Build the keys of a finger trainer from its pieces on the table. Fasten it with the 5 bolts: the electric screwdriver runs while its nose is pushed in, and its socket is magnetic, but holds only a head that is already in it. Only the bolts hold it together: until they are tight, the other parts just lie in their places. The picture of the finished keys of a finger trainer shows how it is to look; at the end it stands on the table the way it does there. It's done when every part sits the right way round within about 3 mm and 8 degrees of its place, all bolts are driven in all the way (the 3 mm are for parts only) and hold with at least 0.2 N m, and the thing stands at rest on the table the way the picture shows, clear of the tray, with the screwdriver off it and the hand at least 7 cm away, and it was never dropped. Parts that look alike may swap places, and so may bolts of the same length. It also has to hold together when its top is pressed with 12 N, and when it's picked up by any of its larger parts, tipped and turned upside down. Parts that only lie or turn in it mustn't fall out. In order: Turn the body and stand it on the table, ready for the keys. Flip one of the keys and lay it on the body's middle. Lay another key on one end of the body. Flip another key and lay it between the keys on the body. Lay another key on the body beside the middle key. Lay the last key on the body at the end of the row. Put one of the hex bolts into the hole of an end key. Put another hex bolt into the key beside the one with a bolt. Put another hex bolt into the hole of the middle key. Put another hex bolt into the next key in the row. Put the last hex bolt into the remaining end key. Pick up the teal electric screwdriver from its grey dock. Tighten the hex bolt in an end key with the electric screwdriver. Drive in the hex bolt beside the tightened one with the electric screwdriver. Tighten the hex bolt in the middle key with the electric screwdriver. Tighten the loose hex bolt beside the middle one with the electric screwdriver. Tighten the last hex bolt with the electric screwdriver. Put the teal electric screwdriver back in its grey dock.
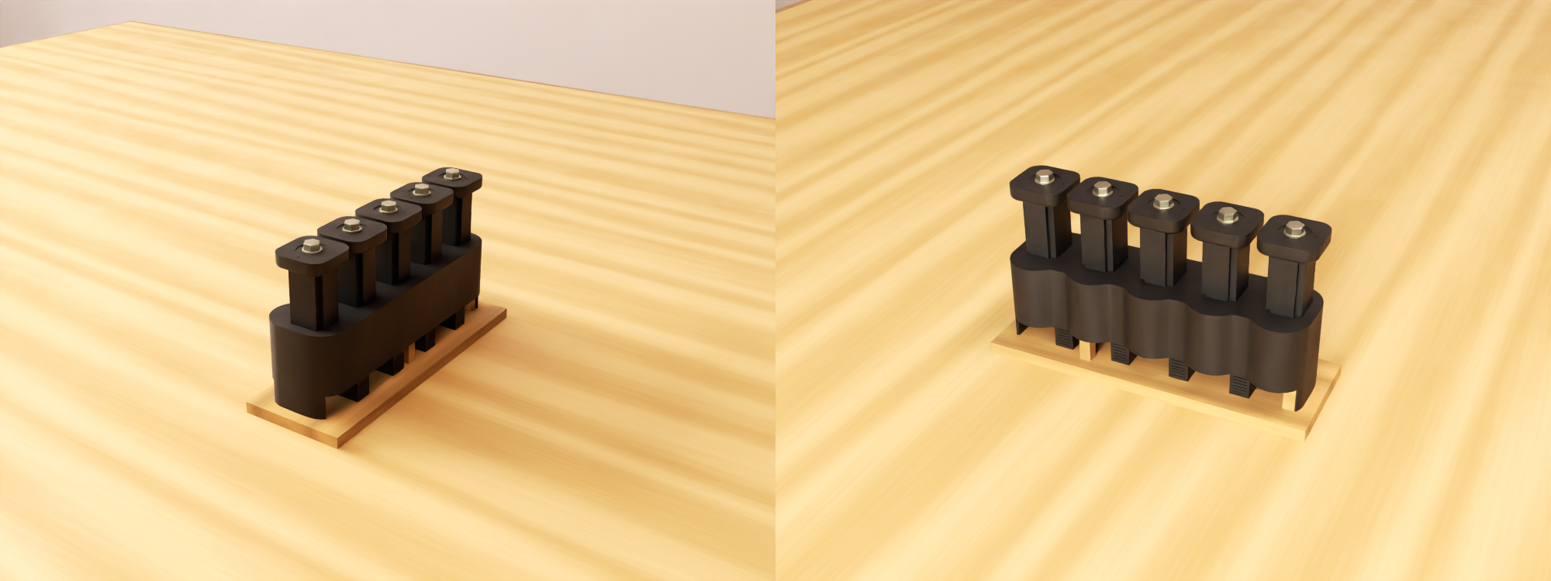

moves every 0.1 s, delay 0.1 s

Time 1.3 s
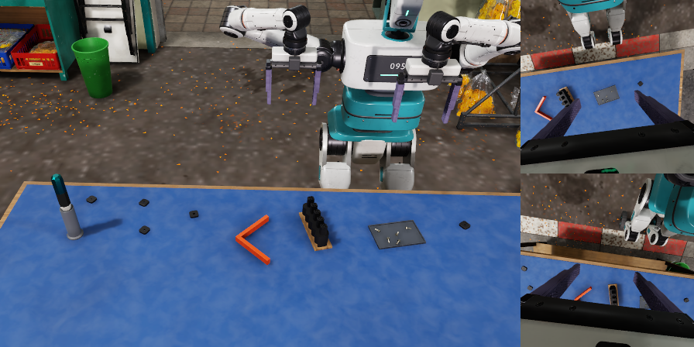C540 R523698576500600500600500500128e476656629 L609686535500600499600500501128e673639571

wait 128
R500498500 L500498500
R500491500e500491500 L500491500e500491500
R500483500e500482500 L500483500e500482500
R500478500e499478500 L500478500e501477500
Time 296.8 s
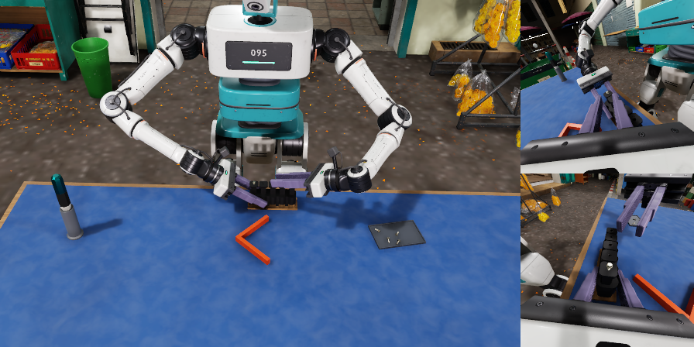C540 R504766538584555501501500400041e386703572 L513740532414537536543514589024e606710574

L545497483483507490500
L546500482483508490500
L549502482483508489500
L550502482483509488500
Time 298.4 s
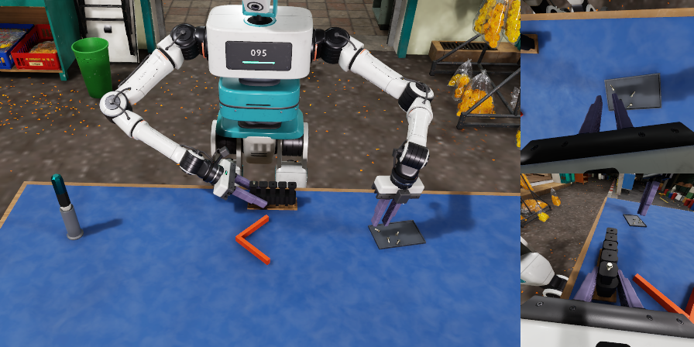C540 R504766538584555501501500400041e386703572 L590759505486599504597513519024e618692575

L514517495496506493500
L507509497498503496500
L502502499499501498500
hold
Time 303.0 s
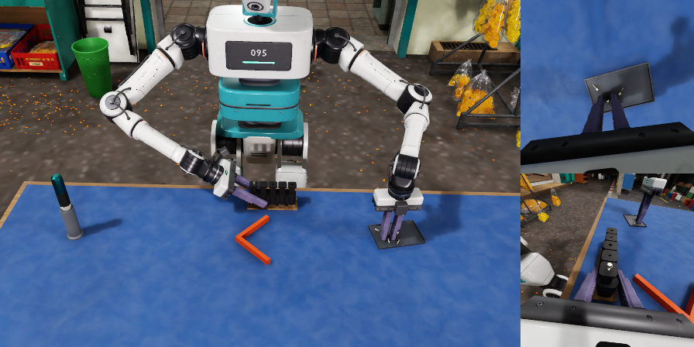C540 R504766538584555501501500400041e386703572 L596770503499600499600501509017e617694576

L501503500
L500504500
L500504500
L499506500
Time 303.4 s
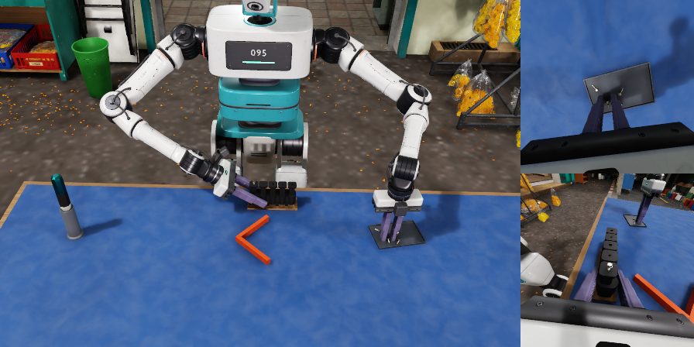C540 R504766538584555501501500400041e386703572 L597770503500600499600500509017e617694576

L500500500
hold
hold
hold
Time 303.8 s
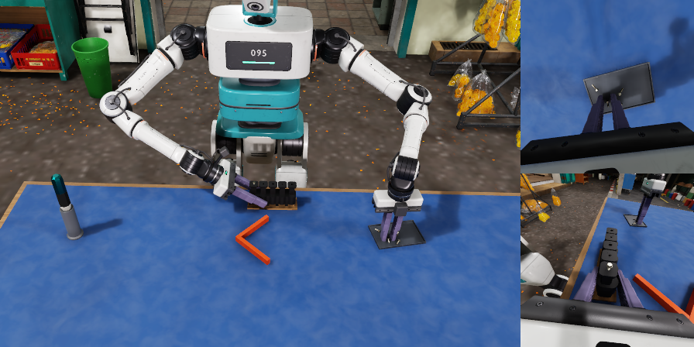C540 R504766538584555501501500400041e386703572 L597770503500600499600500509017e617694575

hold
hold
hold
L499500500
L499500500501501499492
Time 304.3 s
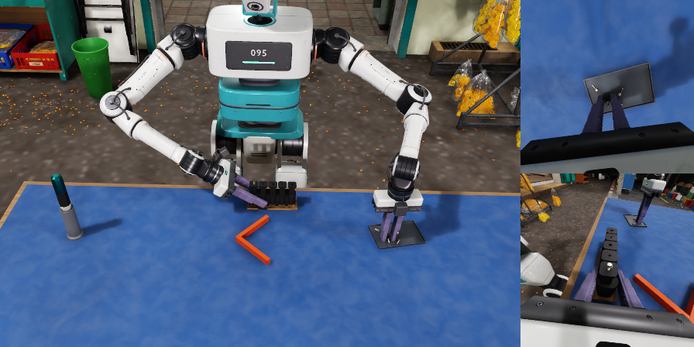C540 R504766538584555501501500400041e386703572 L597770503500600499600501509017e617694576

hold
L500499500500500500500
hold
L500500500
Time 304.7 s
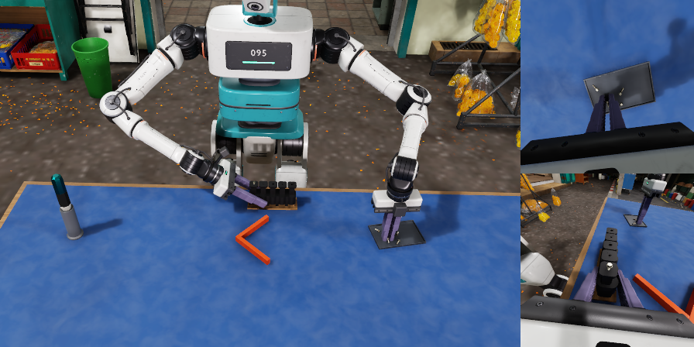C540 R504766538584555501501500400041e386703572 L596770503500600500600500508009e617694575

L499500500500500500495
L500500500500500500495
L500500500
L500496500
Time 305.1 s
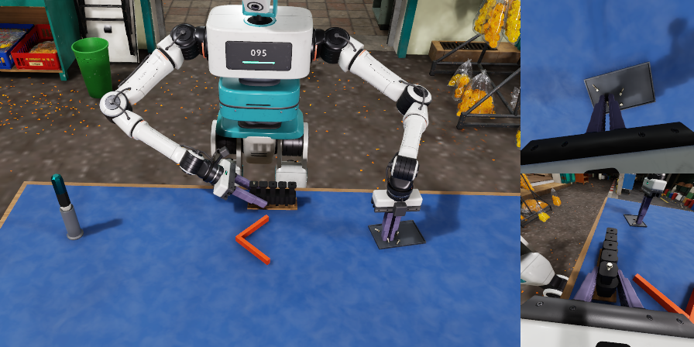C540 R504766538584555501501500400041e386703572 L596770503500600499600500508008e617694575

L500492500
L500489500
L500489500
L500493500
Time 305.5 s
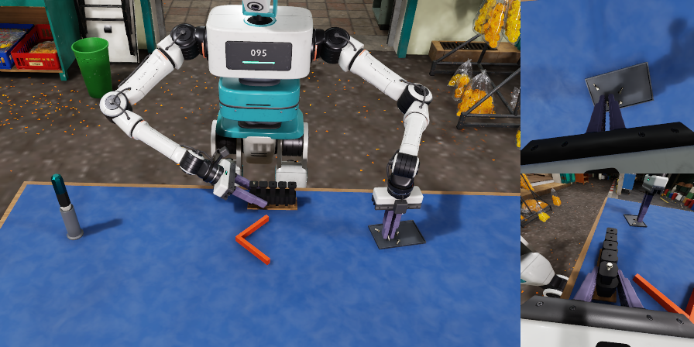C540 R504766538584555501501500400041e386703572 L596767503500600499600500508008e617693575

hold
hold
hold
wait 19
L498495501501499502500
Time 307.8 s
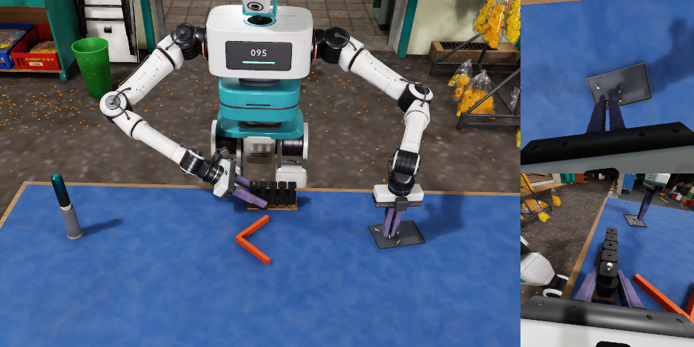C540 R504766538584555501501500400041e386703572 L596765503500600499600500508008e617692575

L493489502502496504500
L485479506505493508500
L477468511508490512500
L473461513510487514500
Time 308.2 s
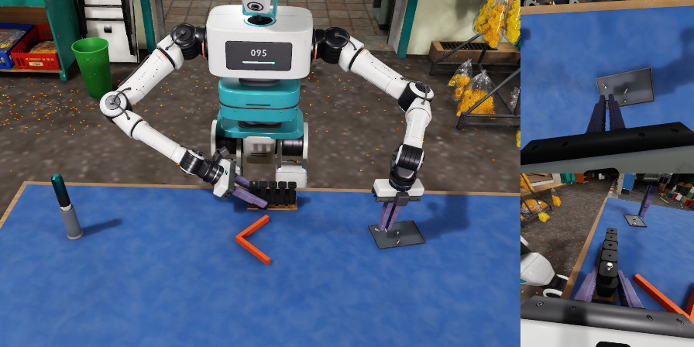C540 R504766538584555501501500400041e386703572 L591758505491599504598508516008e617691575

L472458512511486515500
L470460513512487515500
L469462513513487515500
L465470515514487514500
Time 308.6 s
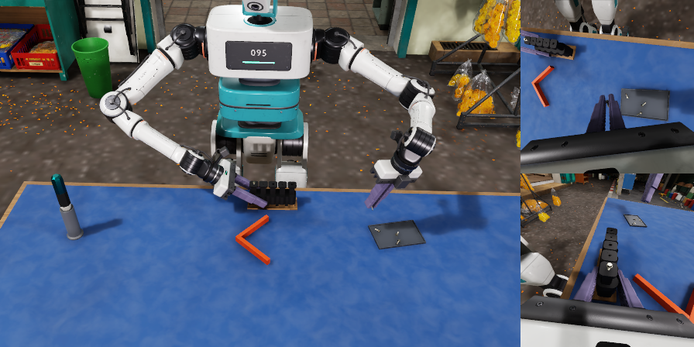C540 R504766538584555501501500400041e386703572 L578741510467593515589525539008e617688573

L459481516514488514500
L454491518515489514500
L453497520516489513500
L450499521517489513500
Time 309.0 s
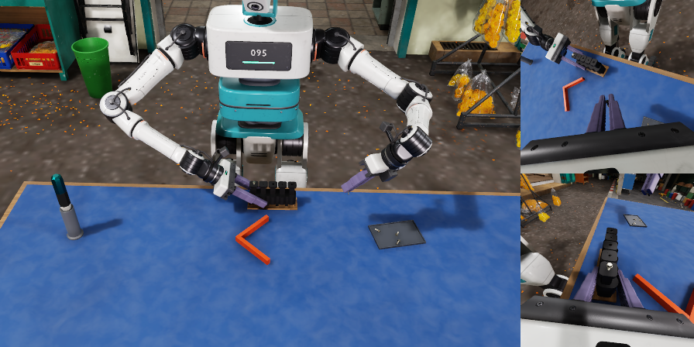C540 R504766538584555501501500400041e386703572 L559733517444579526573532561008e616690572

L446500522518489514500
L446501522519490513500
L449501521519491512500
L451503520519492512500
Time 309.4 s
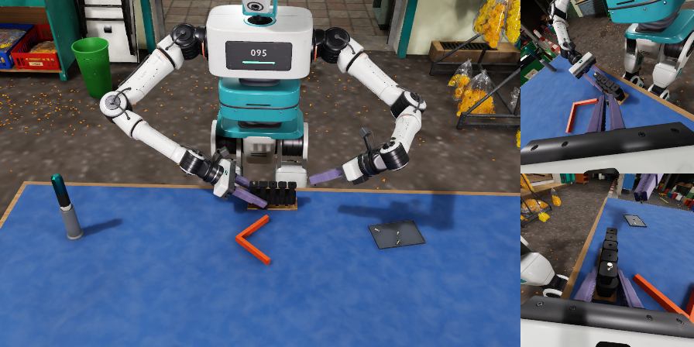C540 R504766538584555501501500400041e386703572 L536733526426558534556525579008e613699573

L452506520519493512500
L453509519519494511500
L455512519518495510500
L461514517515497508500
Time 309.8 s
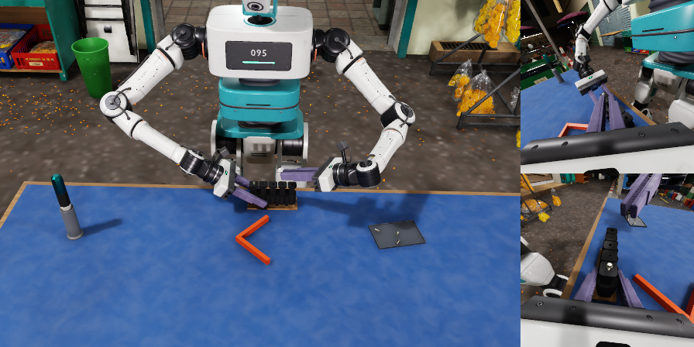C540 R504766538584555501501500400041e386703572 L514736535414532540544509589008e607710575

L469515514511498506500
L479513510506498503500
L489509505
L496505502500500500500
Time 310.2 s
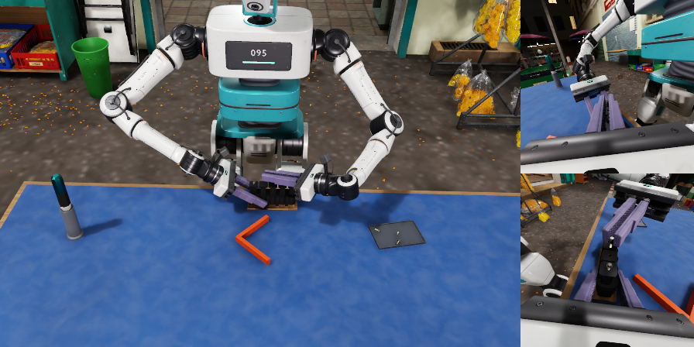C540 R504766538584555501501500400041e386703572 L502742540411519540541500591008e600719577

hold
hold
hold
hold
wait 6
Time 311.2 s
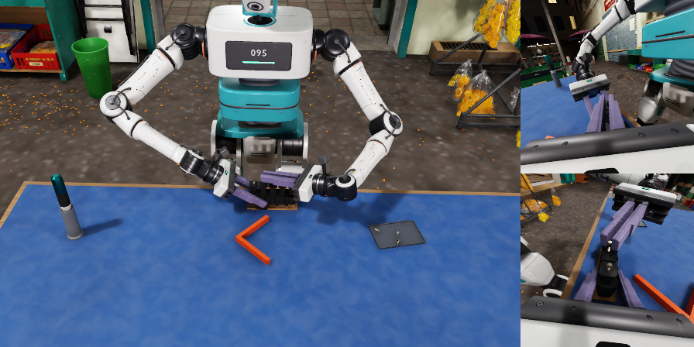C540 R504766538584555501501500400041e386703572 L501743540411520541541500591008e600719577

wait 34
L500501499
L499501498
L499501498
L499501498
L500502499
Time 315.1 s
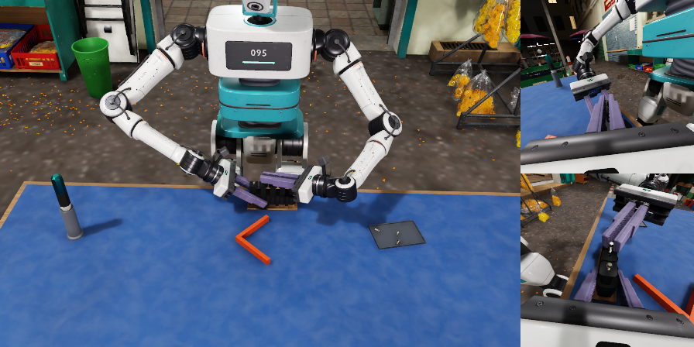C540 R504766538584555501501500400041e386703572 L501743539411520541541500591008e599719576

L500504500
L500505500
L500504500
L501504500
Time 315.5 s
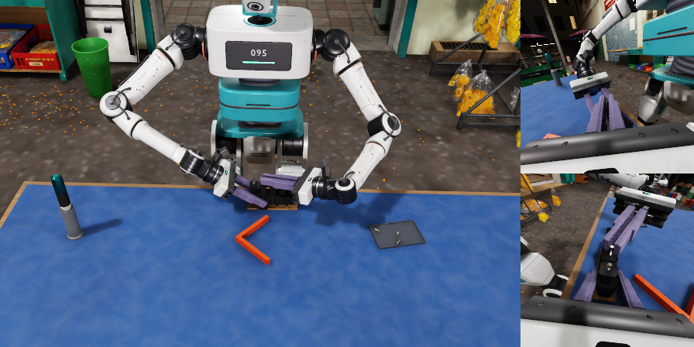C540 R504766538584555501501500400041e386703572 L501745539411520541541500591008e598720576

L500505500
L500500500500500500500
L500500500500500499500
hold
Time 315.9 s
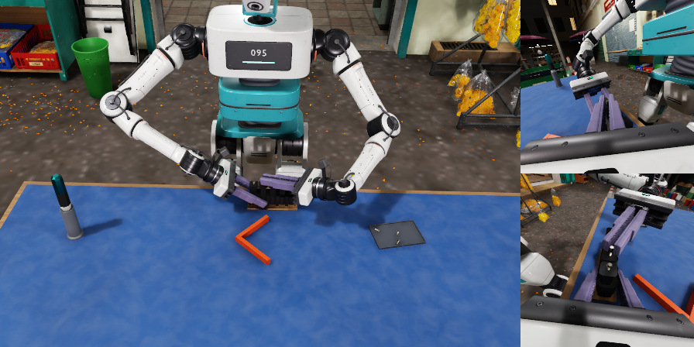C540 R504766538584555501501500400041e386703572 L501745539411519541542500591008e598720576

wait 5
L501501500
L501502500500500499500
L500503500
L500504500
hold
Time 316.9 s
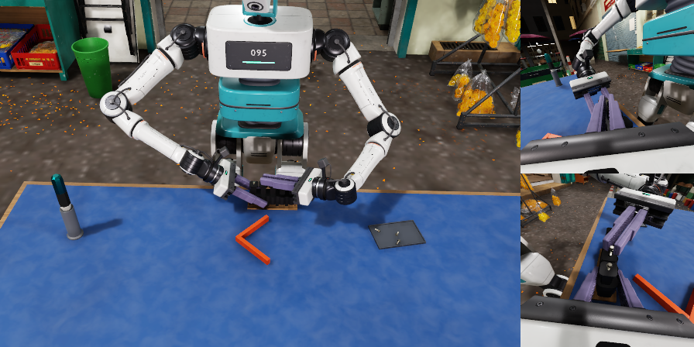C540 R504766538584555501501500400041e386703572 L501745539411519541542500591008e598720576

hold
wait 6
L500503501
hold
L501503499
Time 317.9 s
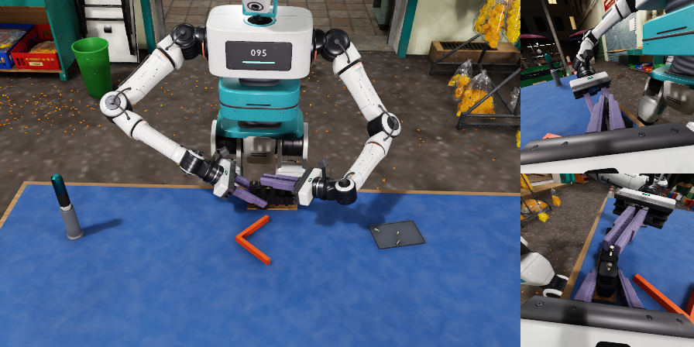C540 R504766538584555501501500400041e386703572 L501745539411519541541500591008e598720576

hold
L499502500
hold
L499503499
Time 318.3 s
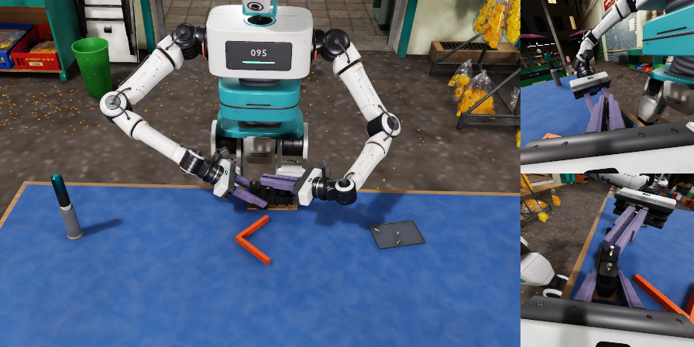C540 R504766538584555501501500400041e386703572 L501745539411520541542500591008e598720576

L500502500
L500502502
hold
L501503502
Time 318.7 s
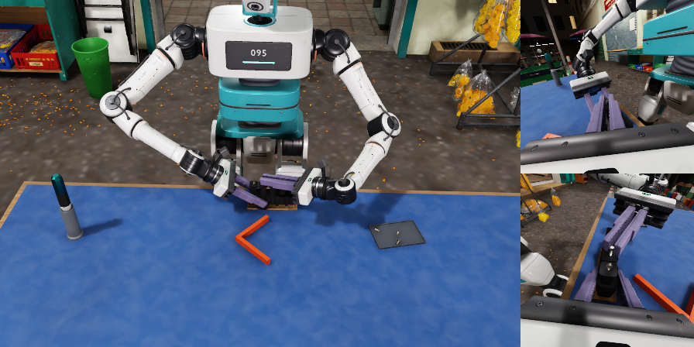C540 R504766538584555501501500400041e386703572 L501745539411520541541500591008e598720576

hold
L502503502
L503502501
L502503500
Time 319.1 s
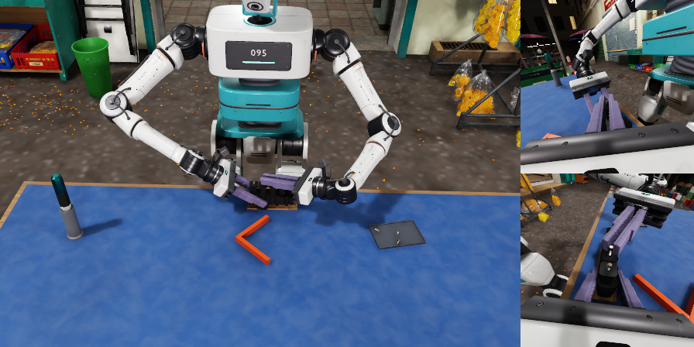C540 R504766538584555501501500400041e386703572 L501745539411519541541500591008e599720576

L502503499
L501503498
L500502497
L499502497
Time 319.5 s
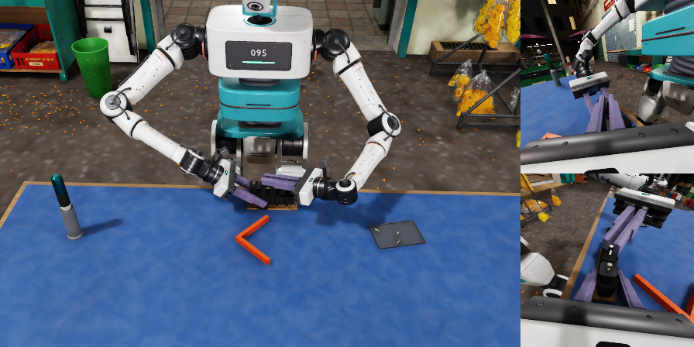C540 R504766538584555501501500400041e386703572 L502745539411519541542499591008e598720576

L499503496
L498503497
L498502498
L498502498
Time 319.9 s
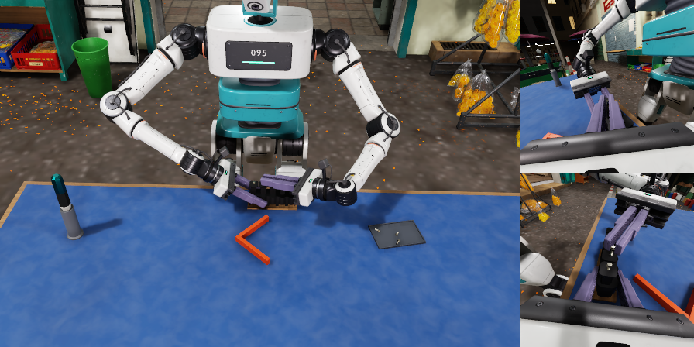C540 R504766538584555501501500400041e386703572 L501745538411519541542499591008e598720575

L497502499
L498502500
L498502502
hold
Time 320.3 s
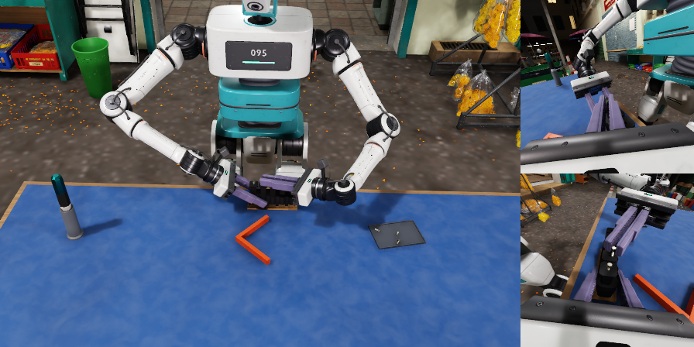C540 R504766538584555501501500400041e386703572 L501745538411520541542500591008e597720575

L500503503
L500502503
L500503503
L501503503
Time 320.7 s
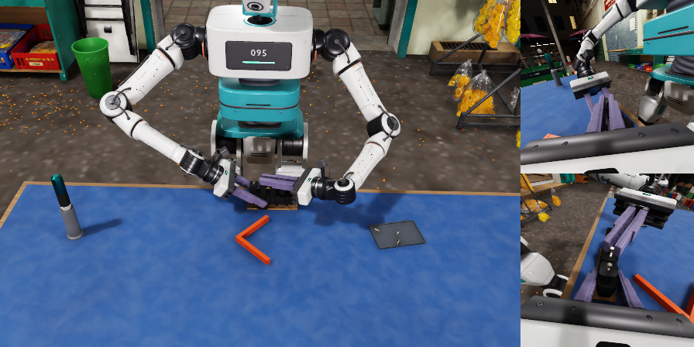C540 R504766538584555501501500400041e386703572 L500745539411520541541500591008e598720576

hold
L502502503
L500500501500500500500
L499501500500500500500
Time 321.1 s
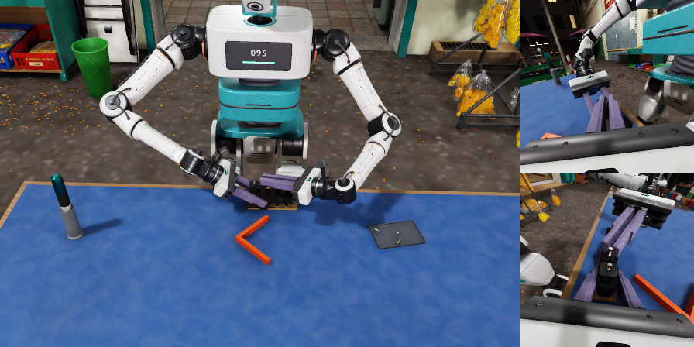C540 R504766538584555501501500400041e386703572 L501746540411520540541500591008e599720577

L499502499
L499503499499500499500
L500503500
L500503500499499499500
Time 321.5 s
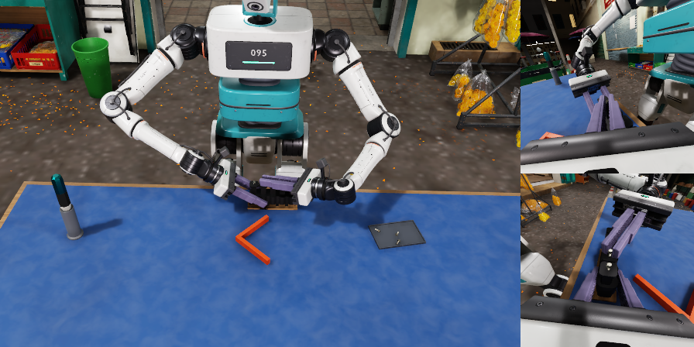C540 R504766538584555501501500400041e386703572 L501747539411521540541500591008e598720576

L500503500
L500504500
L500504500500500499500
L500504500499500498500
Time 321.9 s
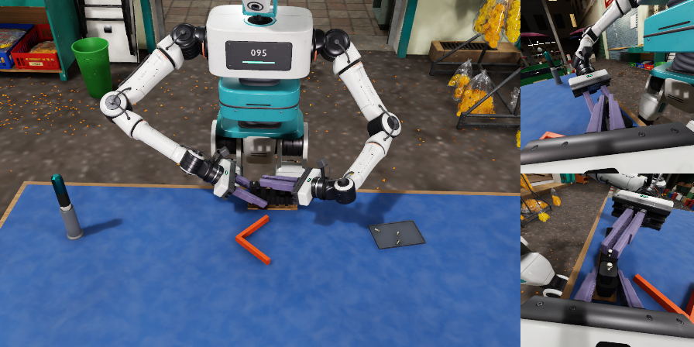C540 R504766538584555501501500400041e386703572 L501747539411521540541500591008e599720577

hold
hold
L500503500
hold
L500500500500500500500
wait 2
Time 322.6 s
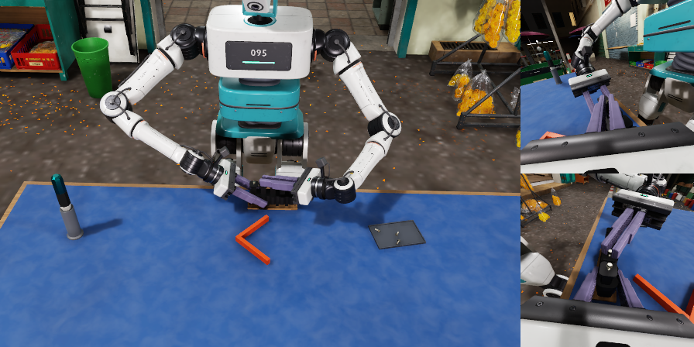C540 R504766538584555501501500400041e386703572 L501747539411522540541501591008e599720577

hold
hold
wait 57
L500500500500500500514
L500500500500500500508
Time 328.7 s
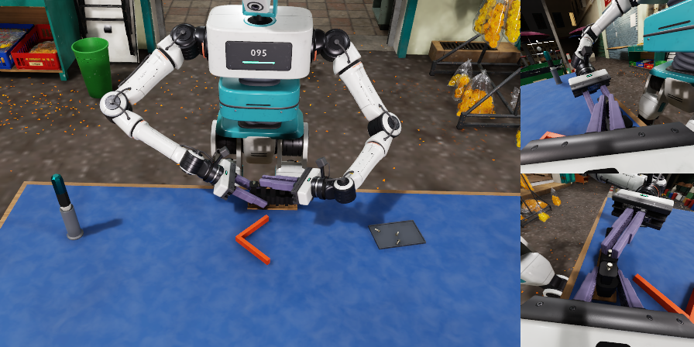C540 R504766538584555501501500400041e386703572 L501747539411522540541501591008e599720577

hold
hold
hold
L501499499
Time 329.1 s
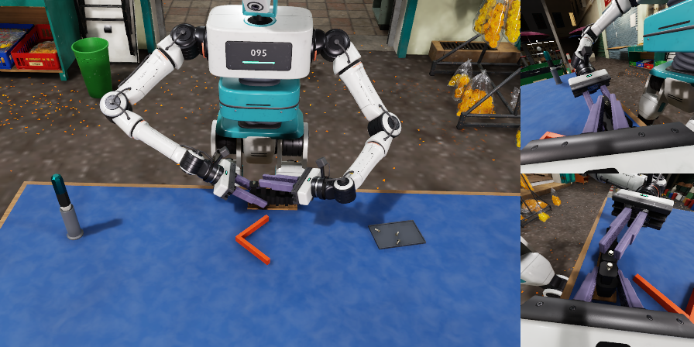C540 R504766538584555501501500400041e386703572 L501747539411522540541501591016e599720577

L503496498500500500508
L509492496502499498500
L516489493504498495500
L526487489509496487500
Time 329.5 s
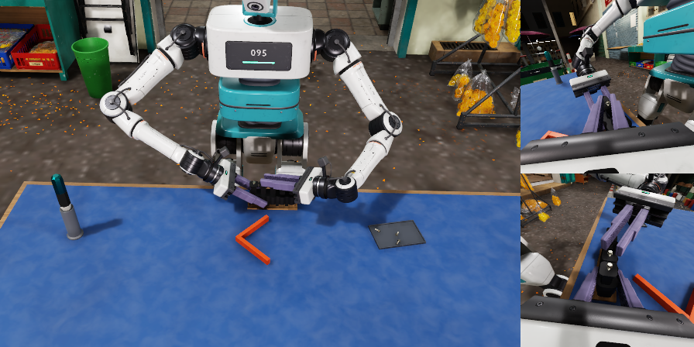C540 R504766538584555501501500400041e386703572 L503745539411523539540499592016e600719577

L535485486516493478500
L542487484521489472500
L546489484523485470500
L547492484522483470500
